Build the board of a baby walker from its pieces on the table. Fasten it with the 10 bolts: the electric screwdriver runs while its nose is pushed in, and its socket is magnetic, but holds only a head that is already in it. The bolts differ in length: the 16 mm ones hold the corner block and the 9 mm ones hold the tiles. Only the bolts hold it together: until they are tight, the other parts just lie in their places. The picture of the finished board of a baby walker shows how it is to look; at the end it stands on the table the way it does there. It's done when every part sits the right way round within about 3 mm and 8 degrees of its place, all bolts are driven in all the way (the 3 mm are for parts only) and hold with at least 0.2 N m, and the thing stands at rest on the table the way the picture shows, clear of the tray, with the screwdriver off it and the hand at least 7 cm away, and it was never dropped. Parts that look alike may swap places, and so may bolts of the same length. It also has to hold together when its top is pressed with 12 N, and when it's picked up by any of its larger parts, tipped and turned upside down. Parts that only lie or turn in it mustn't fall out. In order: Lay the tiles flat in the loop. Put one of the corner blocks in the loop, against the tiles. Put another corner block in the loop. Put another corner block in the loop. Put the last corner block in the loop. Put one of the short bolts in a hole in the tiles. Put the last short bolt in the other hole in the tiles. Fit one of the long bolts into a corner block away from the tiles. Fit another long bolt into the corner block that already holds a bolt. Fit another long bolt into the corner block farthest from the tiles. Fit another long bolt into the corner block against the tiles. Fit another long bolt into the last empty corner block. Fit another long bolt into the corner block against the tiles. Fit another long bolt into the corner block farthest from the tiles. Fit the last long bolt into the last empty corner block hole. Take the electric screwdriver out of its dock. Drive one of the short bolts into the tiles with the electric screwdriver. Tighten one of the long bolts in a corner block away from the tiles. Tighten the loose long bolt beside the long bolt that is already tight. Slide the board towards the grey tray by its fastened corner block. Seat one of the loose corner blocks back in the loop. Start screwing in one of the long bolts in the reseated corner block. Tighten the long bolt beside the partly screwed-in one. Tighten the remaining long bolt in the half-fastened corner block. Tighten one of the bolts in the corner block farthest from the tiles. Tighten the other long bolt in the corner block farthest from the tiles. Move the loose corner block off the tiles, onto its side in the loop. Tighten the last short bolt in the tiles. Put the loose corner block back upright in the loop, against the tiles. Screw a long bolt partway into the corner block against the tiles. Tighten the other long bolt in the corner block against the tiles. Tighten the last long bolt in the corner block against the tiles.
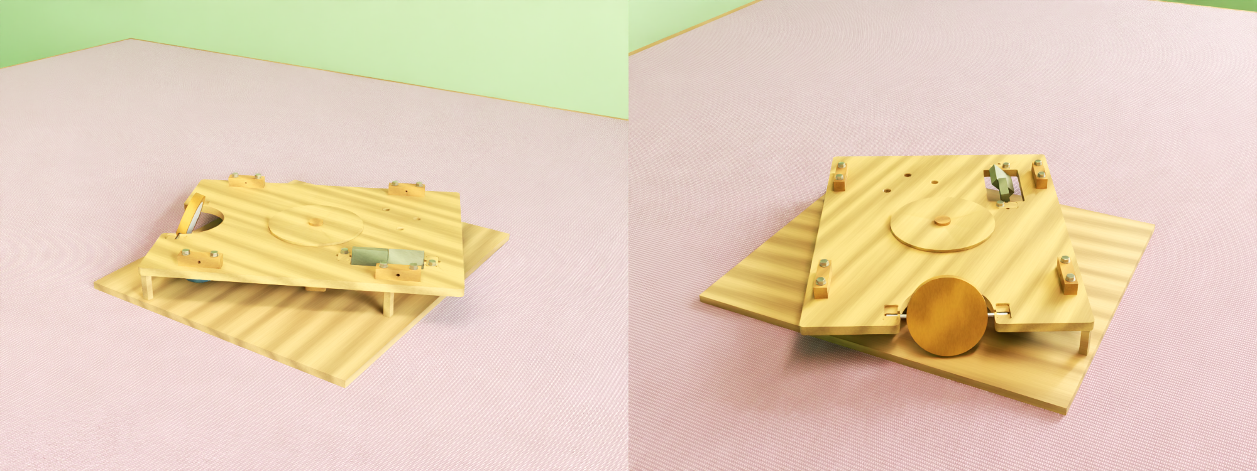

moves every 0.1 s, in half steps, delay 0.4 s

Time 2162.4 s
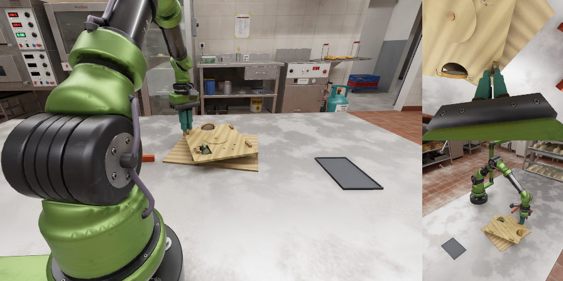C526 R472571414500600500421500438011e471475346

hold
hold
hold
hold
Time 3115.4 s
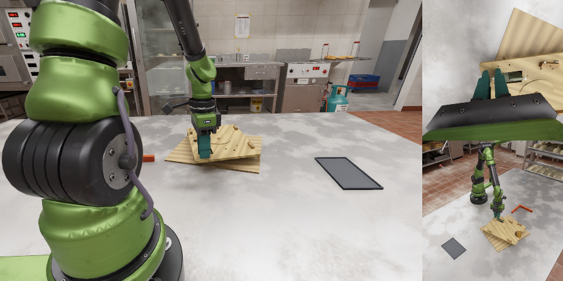C526 R489573369500600500475500597013e470457321

R501500496500462500500
R503500497500462500500
R501500499500462500500
R501500499500462500500
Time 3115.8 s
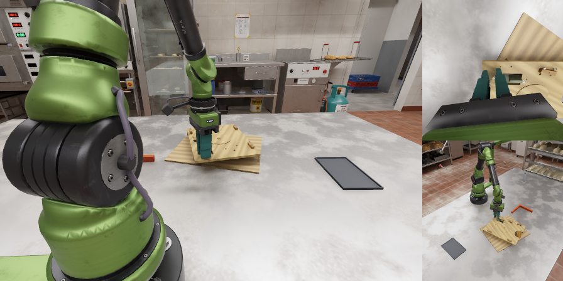C526 R489573368500600500458500591013e471457320

R503500497500462500500
R503500497500464500500
R501500499500464500500
R501500499500462500500
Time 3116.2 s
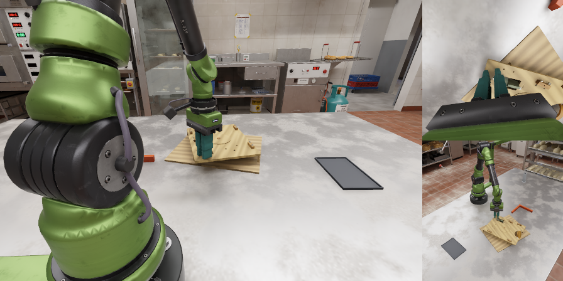C526 R489573368500600500435500576013e472457319

R501500499500462500500
R503500500500462500500
R504500501500462500500
R504500501500464500500
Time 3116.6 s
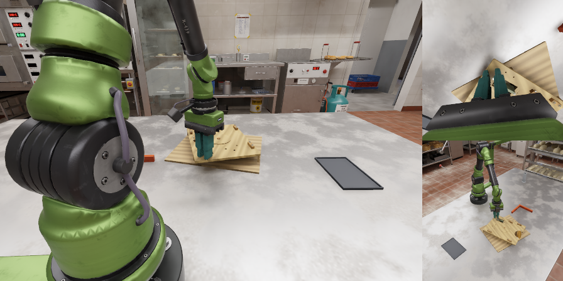C526 R490573367500600500416500555013e473457319

R503500500500464500500
R503500500500462500500
R504500498500464500500
R503500500500470500500e513500495
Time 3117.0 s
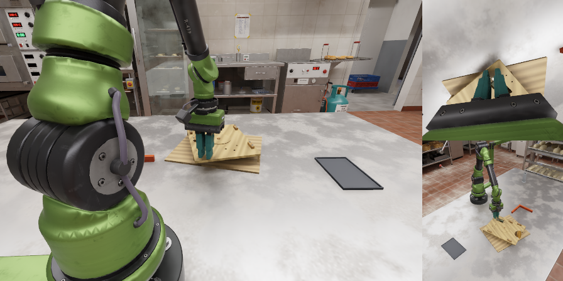C526 R490573367500600500404500529013e475457318

R503500500500480500500
R503500500500490500500
hold
hold
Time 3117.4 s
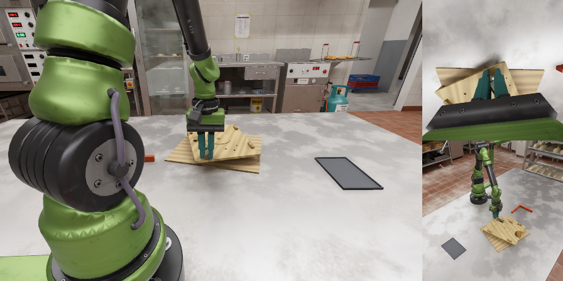C526 R491573367500600500400500502013e476457318

R500500500500500500500
hold
hold
hold
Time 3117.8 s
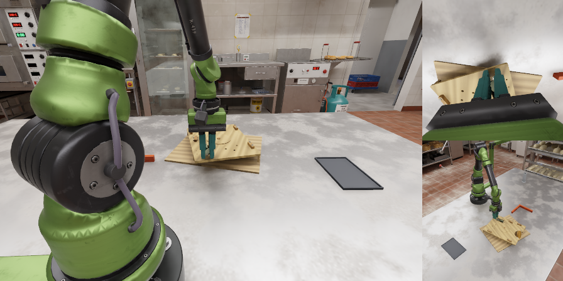C526 R491573367500600500400500492013e478457317

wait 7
R499500499
hold
R499498499
hold
hold
hold
hold
hold
R499502501
R499504501
hold
hold
hold
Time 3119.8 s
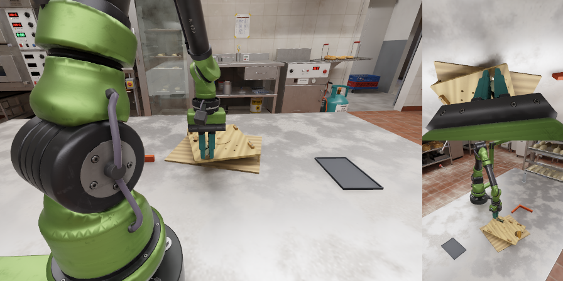C526 R491572367500600500400500492013e477457317

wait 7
R501500499
hold
hold
hold
R499498501
hold
hold
hold
hold
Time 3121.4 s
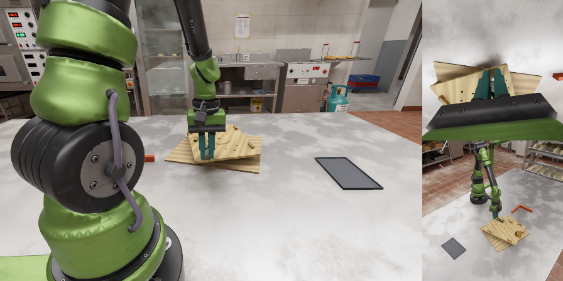C526 R491573367500600500400500492013e478457317

hold
R501500499500500500497
hold
R500500500
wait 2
R500500500500500500497
hold
R500500500500500500497
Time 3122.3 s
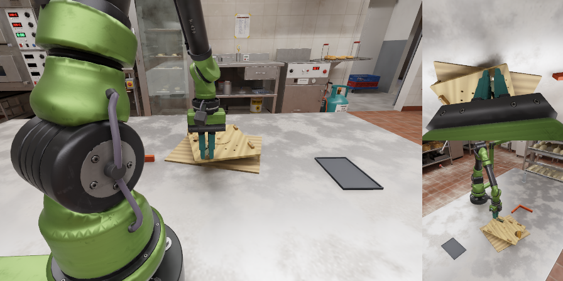C526 R491573367500600500400500492010e477457317

hold
hold
R500500500500500500506
hold
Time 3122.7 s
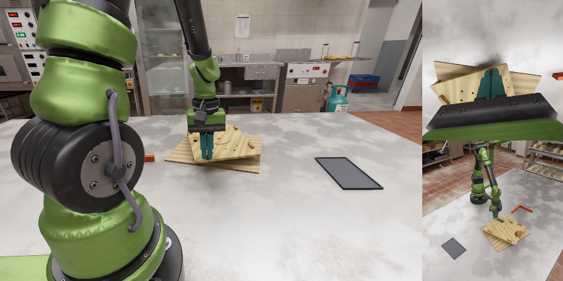C526 R491573367500600500400500492006e477457317

hold
hold
hold
hold
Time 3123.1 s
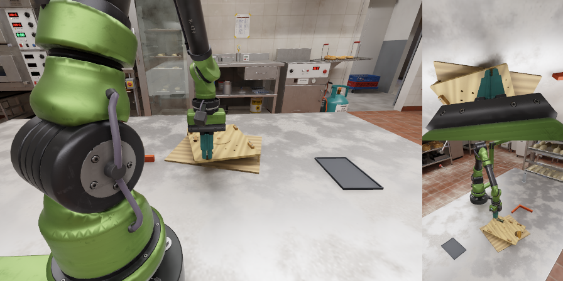C526 R491573367500600500400500492005e477457317

hold
hold
hold
hold
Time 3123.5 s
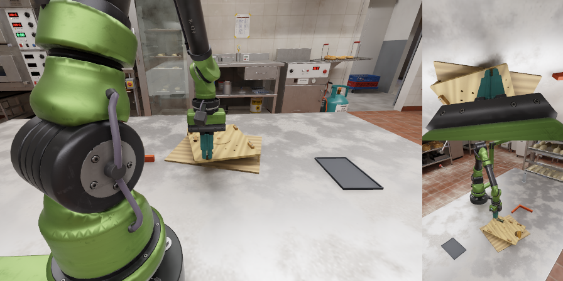C526 R491573367500600500400500492005e477457317

hold
hold
R500502500
R500502500500502500500
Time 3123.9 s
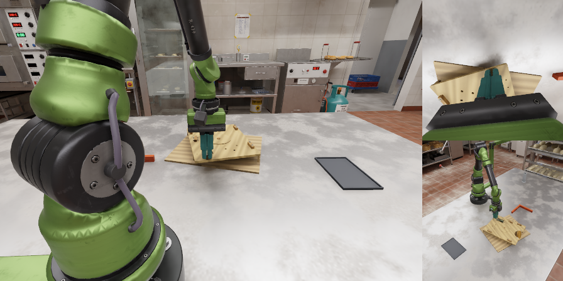C526 R491573367500600500400500492005e477457317

R500502500500506500500
R500504500500514500500
R500504500500522500500
R497504500500528500500
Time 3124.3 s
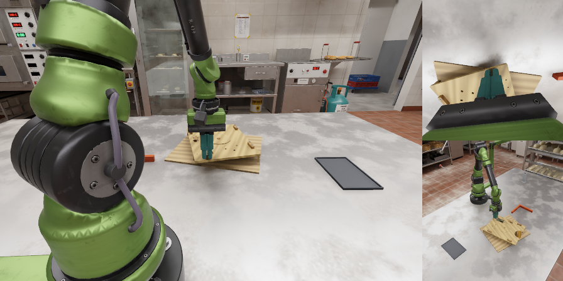C526 R491573367500600500400500492005e477457317

R499504501500532500500
R499504501500532500500
R499504501500532500500
R499504501500532500500
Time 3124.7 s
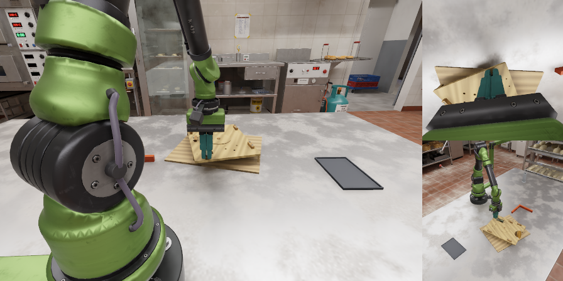C526 R491573367499600500400499504005e477457317

R499504501500532500500
R499504501500532500500
R499504501500532500500
R499504501500532500500
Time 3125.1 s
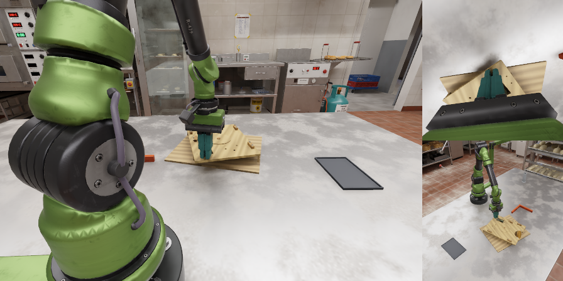C526 R490573367499600500404499527005e476457318

R499502501499532499500
R499502501499532499500
R499502501500532500500
R499502501500532500500
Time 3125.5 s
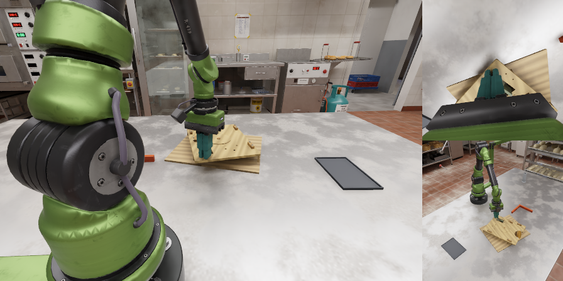C526 R490573367499600500411499546005e475457318

R499502501500532500500
R500502500500532500500
R500504500500532500500
R500504500500532500500
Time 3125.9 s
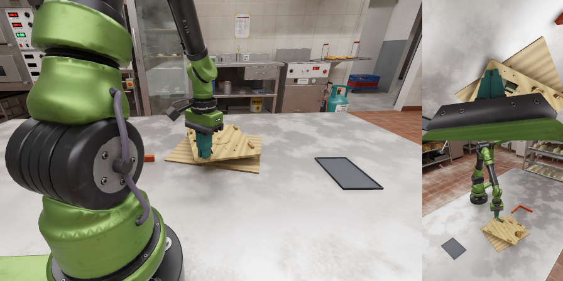C526 R489573368499600500426500567005e473457319

R501504501499532499500
R501502501499532499500
R500504503500532500500
R500504503500532500500
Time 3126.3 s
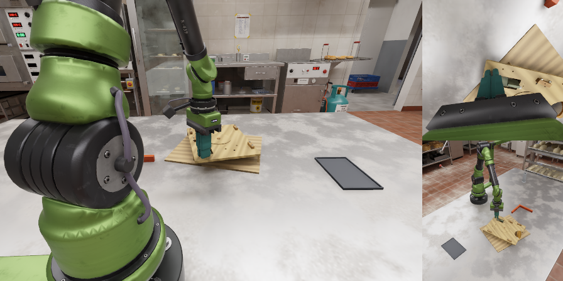C526 R489573368499600500444499583005e472457319

R501504501501526499500
R501502501501518499500
hold
hold
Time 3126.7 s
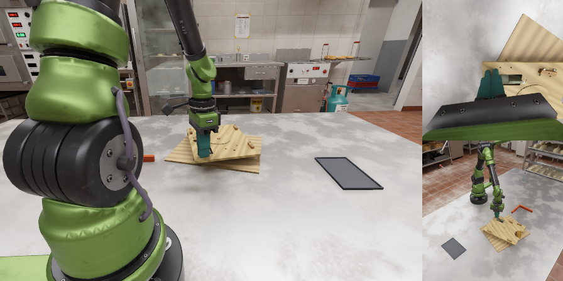C526 R489573369499600500464500593005e471457320

hold
hold
hold
R501502499500500500514
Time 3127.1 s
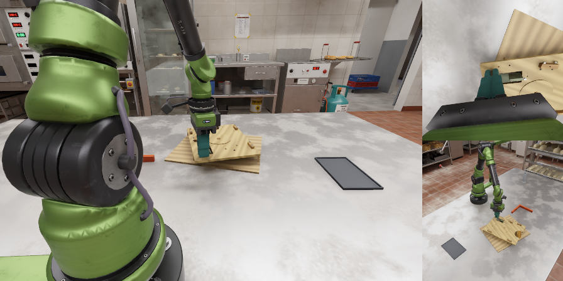C526 R489573369500600500475500597005e470457320

R501502499500500500508
hold
hold
hold
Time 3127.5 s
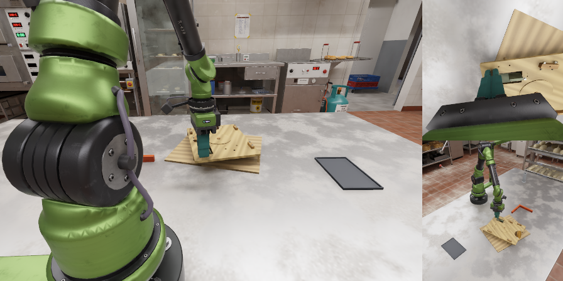C526 R489573369500600500475500597005e470457320

hold
R500500500500498500500
R500500500500490500500
R501498499500482500500
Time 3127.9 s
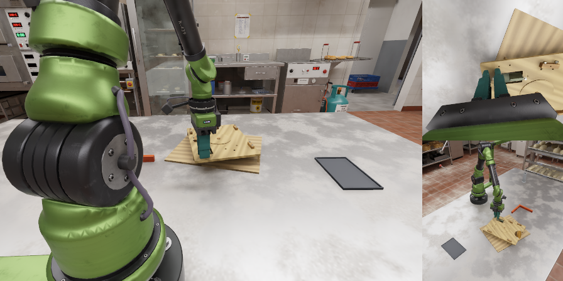C526 R489573369500600500475500597013e471457320

R501498499500472500500
R501498499500464500500
R501500496500462500500
R501500496500462500500
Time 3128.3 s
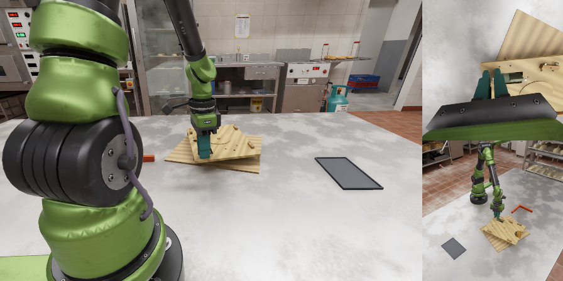C526 R489573369500600500470500595013e471457320

R501498499500462500500
R501498499500462500500
R501502499500464500500
R503504497500464500500
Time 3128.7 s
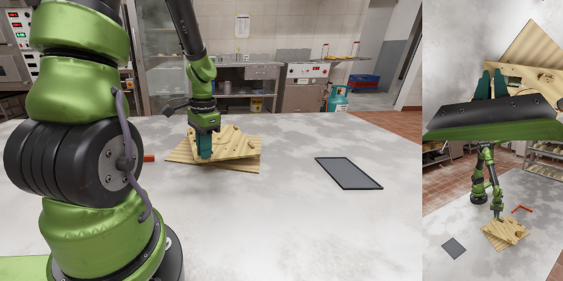C526 R489573368500600500447500585013e472457320

R503502497500462500500
R501500499500462500500
R503498500500462500500
R503498500500464500500
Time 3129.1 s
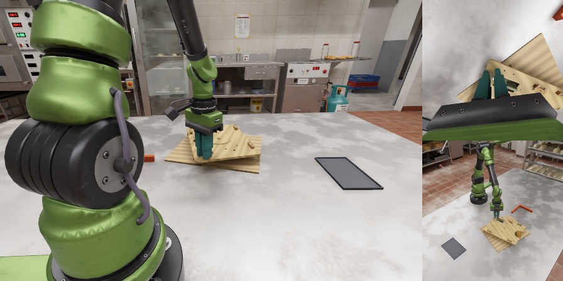C526 R489573368499600500426499567013e473457319

R503498500500464500500
R503500500500462500500
R503500500500462500500
R501502499500462500500
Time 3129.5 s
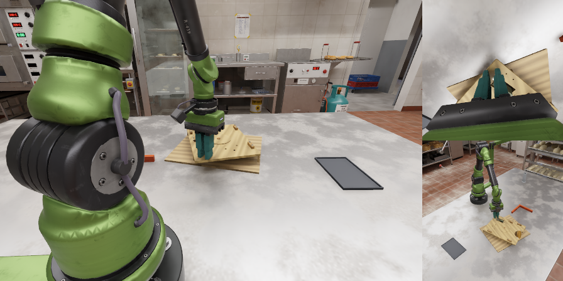C526 R490573367499600500410499544013e474457319

R503502497500462500500
R501500499500466500500
R503500500500474500500
R501500501500482500500
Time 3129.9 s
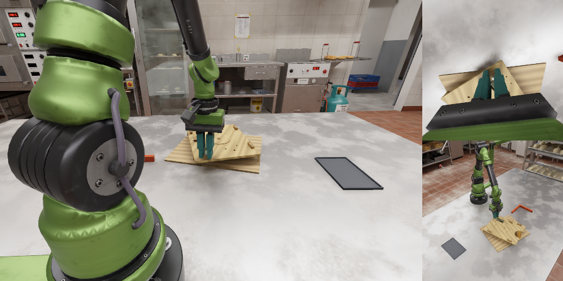C526 R491573367499600500401499517013e476457318

hold
hold
hold
hold
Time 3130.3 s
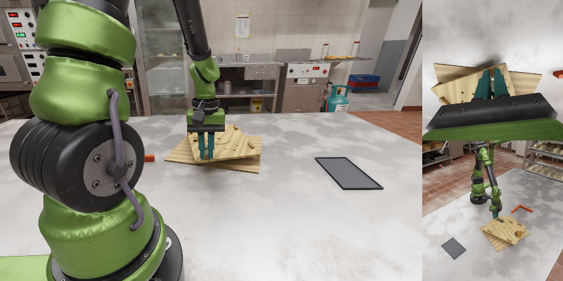C526 R491573367499600500400499496013e477457318

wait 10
R503500500
hold
hold
hold
hold
hold
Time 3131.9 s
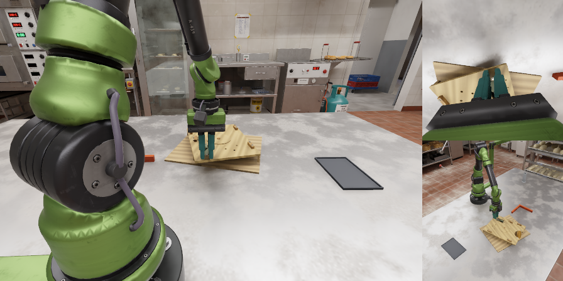C526 R491573367499600500400499493013e477457318

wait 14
R499498501
hold
R500500500
R500500500500500500497
hold
R500500500
R500500500500500500497
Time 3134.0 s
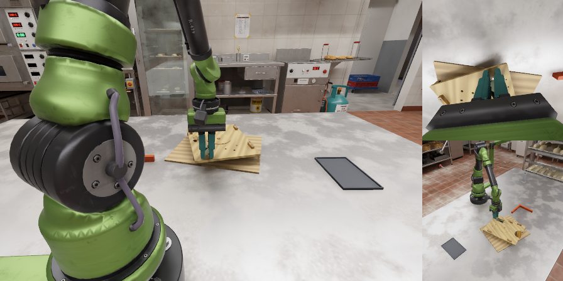C526 R491573367499600500400499493013e477457318

R500500500500500500497
hold
hold
R500500500500500500497
hold
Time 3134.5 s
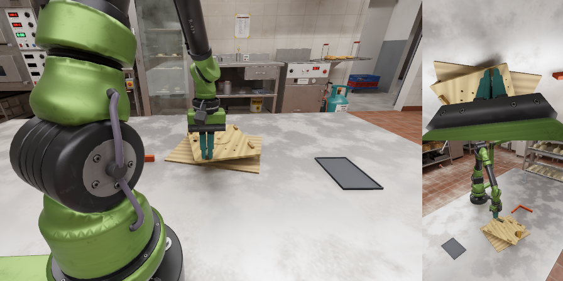C526 R491573367499600500400499493006e477457318

hold
R500500500500500500506
hold
hold
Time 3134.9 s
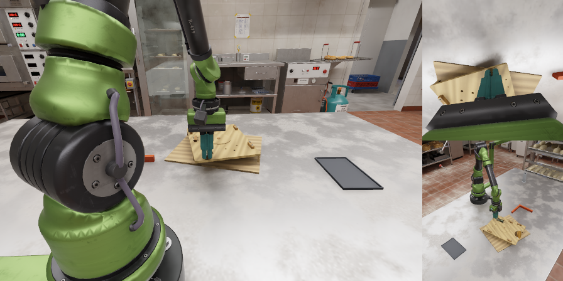C526 R491573367499600500400499493005e477457318

R500502500
hold
R500502500500506500500
R497502500500512500500
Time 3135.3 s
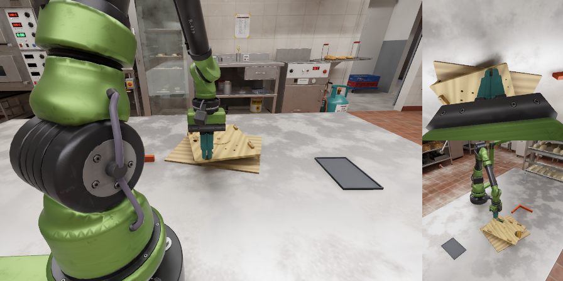C526 R491573367499600500400499493005e477457318

R497502500500522500500
R497502500500528500500
R496502502500532500500
R496502502500532500500
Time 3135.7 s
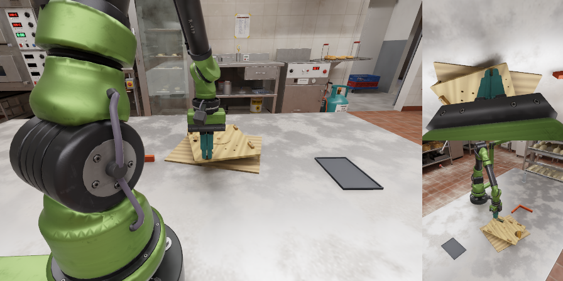C526 R491573367499600500400499496005e477457318

R496502502500532500500
R497502500500532500500
R497502500500532500500
R497502500500532500500
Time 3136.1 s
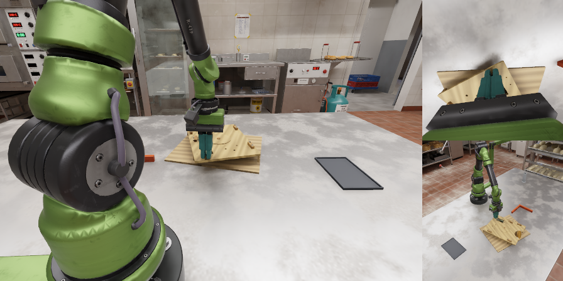C526 R491573367500600500401500516005e476457318

R497502500500532500500
R497500500500532500500
R497500500500532500500
R497500500500532500500
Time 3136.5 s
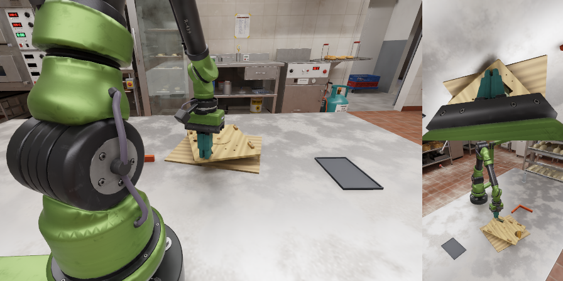C526 R490573367500600500408500538005e474457318

R497500500500530500500
R497500500499530501500
R496500502499532501500
R496500502500532500500
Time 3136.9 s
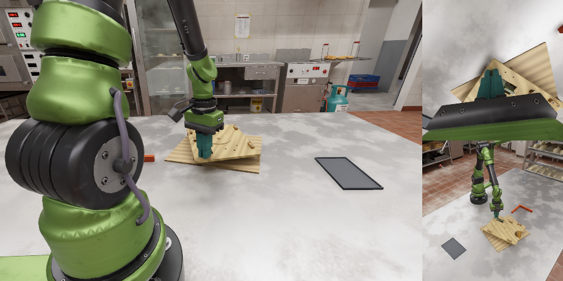C526 R490573368500600500419500559005e473457319

R496500502500530500500
R496500502499530501500
R497502503499532501500
R499502501500532500500
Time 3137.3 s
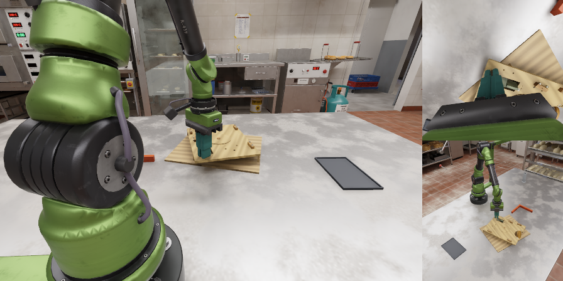C526 R489573368500600500435500576005e472457319

R499502501500532500500
R499502501500530500500
R500500500500524500500
R501500499500518500500
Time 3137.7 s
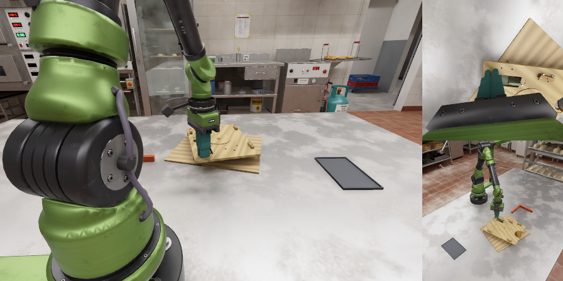C526 R489573368500600500451500587005e471457320

hold
hold
hold
hold
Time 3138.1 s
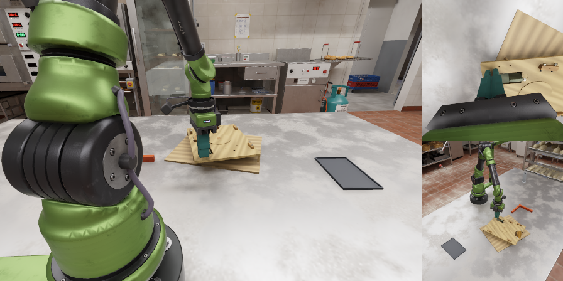C526 R489573369500600500472500596005e470457320

hold
R501500499499500501514
R501500499499500501508
hold
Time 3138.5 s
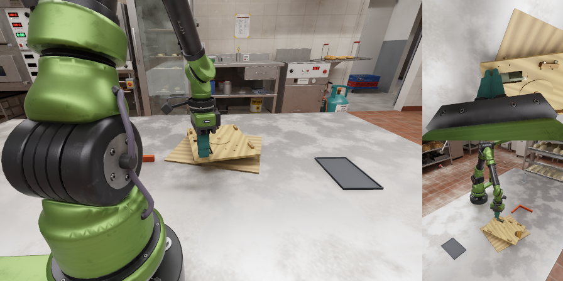C526 R489573369500600500475500597005e470457320

hold
R500500500500496500500
R500500500500490500500
R501500499501482499500
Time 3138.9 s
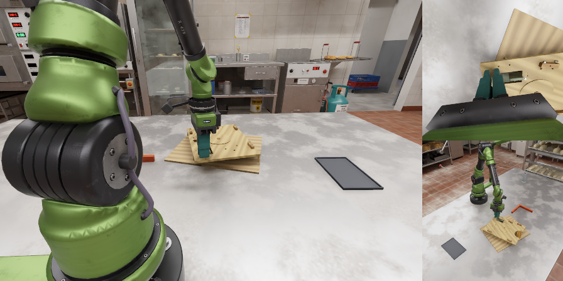C526 R489573369499600500475500597015e470457321

R501500499501472499500
R501500499500464500500
R503500497500462500500
R503500497500462500500
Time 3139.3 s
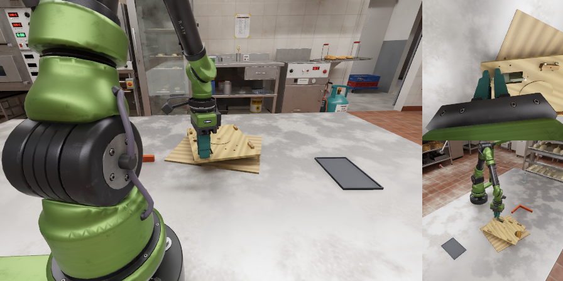C526 R489573369499600500472500596013e470457321

R503500497500462500500e514500494
R501500499500462500500
R501500499500462500500
R501500499500462500500
